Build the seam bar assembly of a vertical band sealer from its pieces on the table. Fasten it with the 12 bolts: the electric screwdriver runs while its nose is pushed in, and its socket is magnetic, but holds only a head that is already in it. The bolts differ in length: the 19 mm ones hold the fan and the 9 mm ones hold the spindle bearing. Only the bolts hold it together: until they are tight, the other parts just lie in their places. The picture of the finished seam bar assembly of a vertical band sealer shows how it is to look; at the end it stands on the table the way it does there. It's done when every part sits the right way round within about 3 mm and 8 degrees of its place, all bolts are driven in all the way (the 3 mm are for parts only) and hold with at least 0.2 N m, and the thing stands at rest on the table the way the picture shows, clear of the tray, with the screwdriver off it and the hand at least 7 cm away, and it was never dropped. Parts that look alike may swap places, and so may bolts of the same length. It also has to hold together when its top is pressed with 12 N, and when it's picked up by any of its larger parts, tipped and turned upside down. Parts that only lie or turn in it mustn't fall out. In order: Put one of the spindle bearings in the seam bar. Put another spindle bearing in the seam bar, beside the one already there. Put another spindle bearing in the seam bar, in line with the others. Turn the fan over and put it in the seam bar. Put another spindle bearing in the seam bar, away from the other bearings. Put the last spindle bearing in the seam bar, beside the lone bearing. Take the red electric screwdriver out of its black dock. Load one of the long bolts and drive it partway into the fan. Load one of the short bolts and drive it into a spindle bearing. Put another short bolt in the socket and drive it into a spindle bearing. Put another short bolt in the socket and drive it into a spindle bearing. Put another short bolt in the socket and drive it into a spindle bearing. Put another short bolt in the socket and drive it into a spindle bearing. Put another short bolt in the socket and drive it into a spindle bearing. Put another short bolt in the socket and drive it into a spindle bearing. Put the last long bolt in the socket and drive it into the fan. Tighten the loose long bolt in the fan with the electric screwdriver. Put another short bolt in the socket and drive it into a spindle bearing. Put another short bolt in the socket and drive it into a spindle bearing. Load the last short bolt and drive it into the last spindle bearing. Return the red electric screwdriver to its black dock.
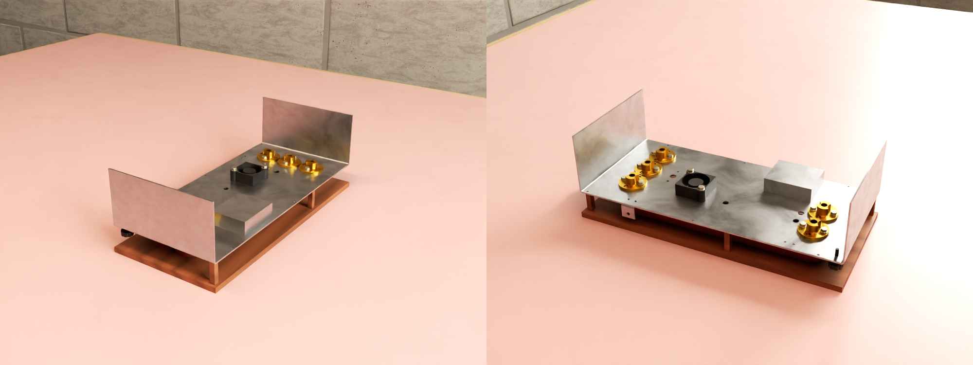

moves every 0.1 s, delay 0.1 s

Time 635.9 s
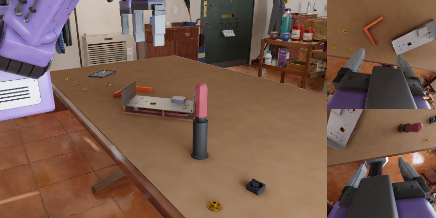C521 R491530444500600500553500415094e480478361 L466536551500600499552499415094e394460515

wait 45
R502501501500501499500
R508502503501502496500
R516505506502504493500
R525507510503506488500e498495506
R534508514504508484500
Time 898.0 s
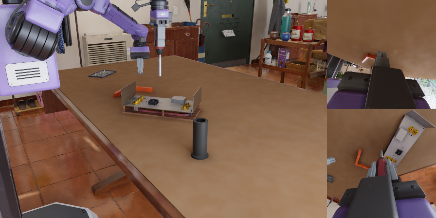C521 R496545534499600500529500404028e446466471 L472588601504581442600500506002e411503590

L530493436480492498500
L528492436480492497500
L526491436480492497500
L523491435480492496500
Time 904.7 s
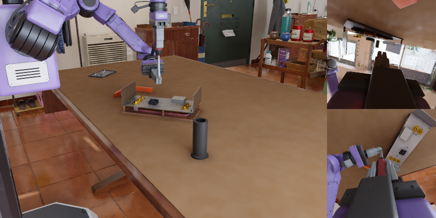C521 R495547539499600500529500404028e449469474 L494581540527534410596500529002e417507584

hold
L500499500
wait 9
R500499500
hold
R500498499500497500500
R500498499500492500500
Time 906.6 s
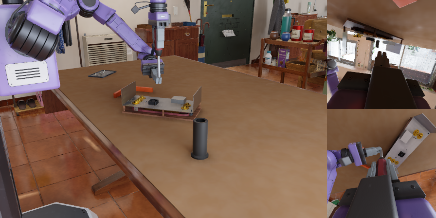C521 R495548539499600500544500410028e451469472 L494581540527534410596500529002e417507584

R500500500501476500500
R500499499501476500500
R500499500501476500500
R500499500500476500500
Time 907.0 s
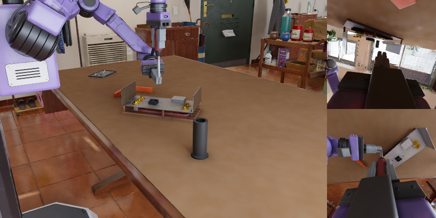C521 R495548539499600500566501425028e453470470 L494581540527534410596500529002e417507584

R500499500500476499500
R500499500500476500500
R500499500500476500500
R500499500500476500500
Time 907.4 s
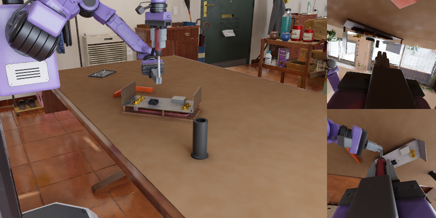C521 R495548540499600499584501446028e456470469 L494581540527534410596500529002e417507584

R500500500500476499500
R499500500500476499500
R499500499500476500500
R500499499500476500500
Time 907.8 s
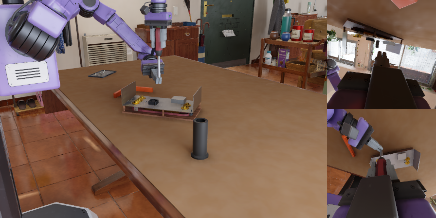C521 R495548540499600499596501471028e458471468 L494581540527534410596500529002e417507584

R500499499500476500500
R500499500500476500500
R500499500500476500500
R500499500500476499500
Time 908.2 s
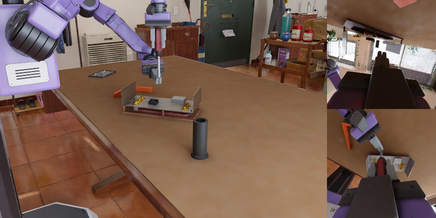C521 R495548540499600499600501498028e461472466 L494581540527534410596500529000e417507584

R500499500500477499500
R500499499500479499500e509505494
R500499499500484500500
hold
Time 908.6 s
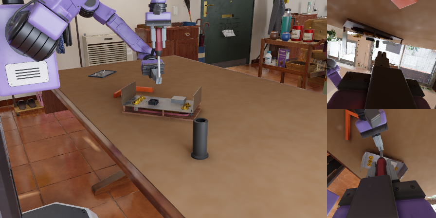C521 R495548540500600499597501524028e463474464 L494581540527534410596500529001e417507584

R501500500500496500500
hold
hold
hold
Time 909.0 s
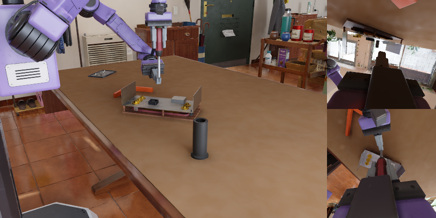C521 R495548540499600499596501529028e464475464 L494581540527534410596500529000e417507584

hold
hold
R500499500
hold
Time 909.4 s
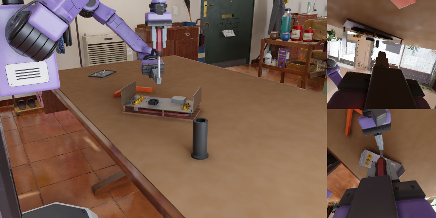C521 R495548539499600498596501529028e464475464 L494581540527534410596500529000e417507584

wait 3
L500500499
hold
L500500499500500500514
L500500499500500500510
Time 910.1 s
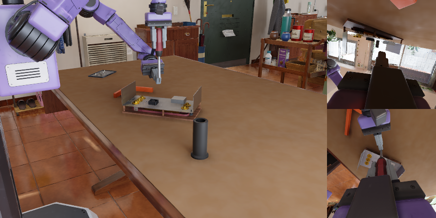C521 R495548540500600499596501529028e464474464 L494581540527534410596500529014e417507584

hold
hold
hold
hold
hold
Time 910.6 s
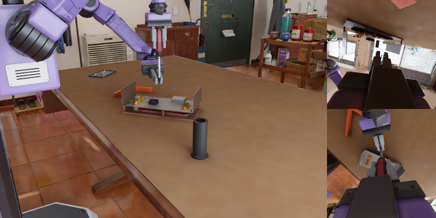C521 R495548540500600499596501529028e464474464 L494581540527534410596500529010e417507584

hold
hold
hold
hold
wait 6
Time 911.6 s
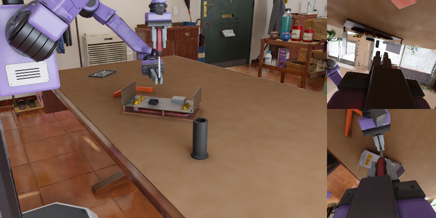C521 R495548540500600499596501529028e464474464 L494581540527534410596500529010e417507584

hold
hold
hold
hold
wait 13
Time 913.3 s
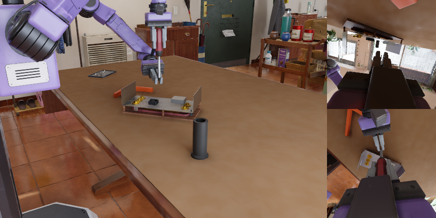C521 R495548540500600499596501529028e464474464 L494581540527534410596500529010e417507584

hold
hold
L499499502
L498500505
R499498500 L497500510
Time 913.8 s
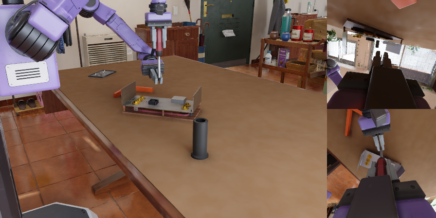C521 R495548540500600499596501529028e464474464 L494581540527534410596500529010e417507584

R499496499 L496500516
R499493498500502500500 L494501523502500500500
R499492494500506500500 L491502532504501501500
R499492489500513500500 L489503542508502502500
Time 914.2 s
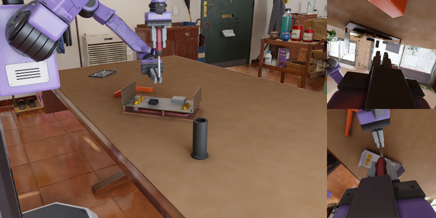C521 R495547539500600499596501528028e463474463 L493582546527535410596500529010e415507587

R498495484500520500500 L487504551511503503500e494494506
R497498478500528500500 L485506558514503504500
R497501474500534500500 L482507564516503505500
R497503470500538500500 L479508566518504505500
